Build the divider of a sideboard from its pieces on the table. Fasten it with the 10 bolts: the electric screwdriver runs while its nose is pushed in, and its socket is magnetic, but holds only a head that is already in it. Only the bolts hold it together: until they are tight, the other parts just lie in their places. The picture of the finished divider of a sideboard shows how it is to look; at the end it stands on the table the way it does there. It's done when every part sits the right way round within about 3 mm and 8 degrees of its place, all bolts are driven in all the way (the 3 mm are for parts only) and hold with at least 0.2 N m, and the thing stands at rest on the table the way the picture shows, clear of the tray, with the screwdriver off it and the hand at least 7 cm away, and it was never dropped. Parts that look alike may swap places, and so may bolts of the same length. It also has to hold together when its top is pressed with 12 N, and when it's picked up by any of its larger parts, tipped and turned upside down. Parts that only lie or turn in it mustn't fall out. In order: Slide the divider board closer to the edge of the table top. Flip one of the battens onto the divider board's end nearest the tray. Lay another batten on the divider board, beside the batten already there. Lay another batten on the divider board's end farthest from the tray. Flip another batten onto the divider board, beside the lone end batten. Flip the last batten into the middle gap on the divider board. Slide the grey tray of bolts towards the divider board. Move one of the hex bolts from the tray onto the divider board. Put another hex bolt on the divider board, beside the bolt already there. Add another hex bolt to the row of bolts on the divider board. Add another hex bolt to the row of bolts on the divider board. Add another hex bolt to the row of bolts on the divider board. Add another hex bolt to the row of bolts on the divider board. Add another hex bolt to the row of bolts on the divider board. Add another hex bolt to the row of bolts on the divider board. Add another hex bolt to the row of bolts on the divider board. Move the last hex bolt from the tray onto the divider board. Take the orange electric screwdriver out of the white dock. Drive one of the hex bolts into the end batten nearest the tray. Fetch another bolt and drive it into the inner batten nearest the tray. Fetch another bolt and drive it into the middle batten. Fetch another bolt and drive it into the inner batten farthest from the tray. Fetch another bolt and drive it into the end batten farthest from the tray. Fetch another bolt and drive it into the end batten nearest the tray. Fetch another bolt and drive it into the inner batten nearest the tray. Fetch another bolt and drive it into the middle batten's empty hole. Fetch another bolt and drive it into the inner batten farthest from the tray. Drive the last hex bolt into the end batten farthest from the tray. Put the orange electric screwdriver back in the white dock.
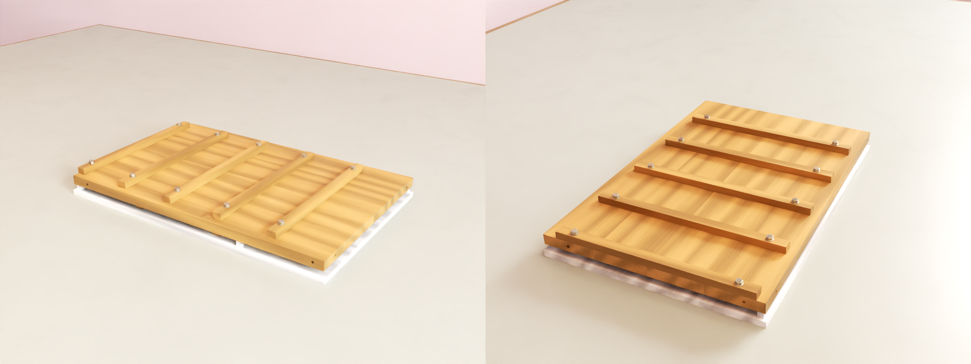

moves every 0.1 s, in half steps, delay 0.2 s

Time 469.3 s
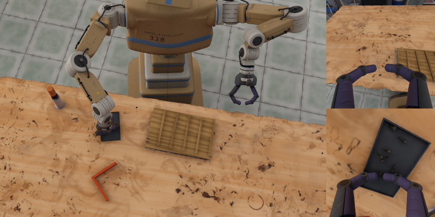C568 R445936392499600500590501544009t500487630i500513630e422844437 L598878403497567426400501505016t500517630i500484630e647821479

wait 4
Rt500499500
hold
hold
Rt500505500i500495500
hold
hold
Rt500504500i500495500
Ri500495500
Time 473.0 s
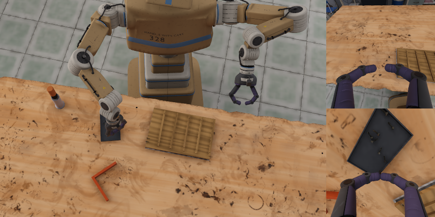C568 R459927390505600494575500567000t500492630i500506631e426839437 L598878403497567426400501505016t500517630i500484630e647821479

R589494491490452489500
R591496490488452490500
R581498493489456492500
R566500498491464491500
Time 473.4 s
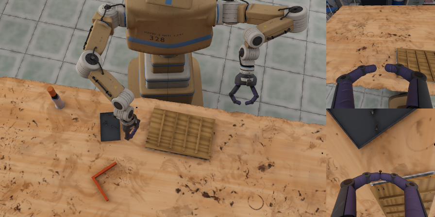C568 R480926387515598490545502589000t500492630i500506631e434838434 L598878403497567426400501505016t500517630i500484630e647821479

R545506500494474492500
R528510502496484496500
R513508503
R506506504
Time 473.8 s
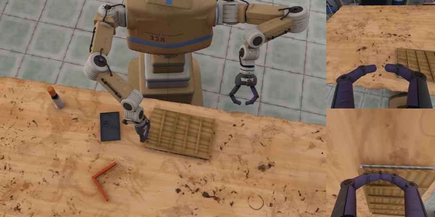C568 R493927386522597490522505597000t500492630i500506631e442840433 L598878403497567426400501505016t500517630i500484630e647821479

hold
R497500504
hold
hold
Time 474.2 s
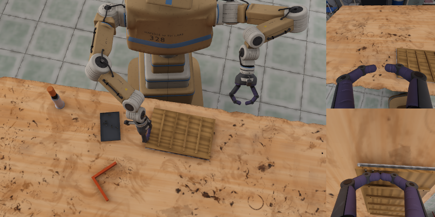C568 R495928386523597489521506598000t500492630i500506631e443841432 L598878403497567426400501505016t500517630i500484630e647821479

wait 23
Ri500497498
R499500503
R499504503i500497499
R497506504
R497506504t500502499
R499502503
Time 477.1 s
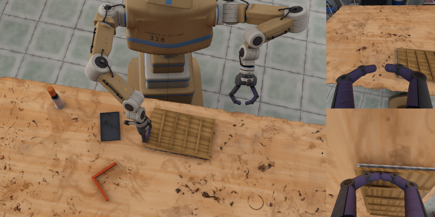C568 R494929386523597489521506598000t500492630i500506631e443842432 L598878403497567426400501505016t500517630i500484630e647821479

R501500502
R503500501
R504500503500498500500
hold
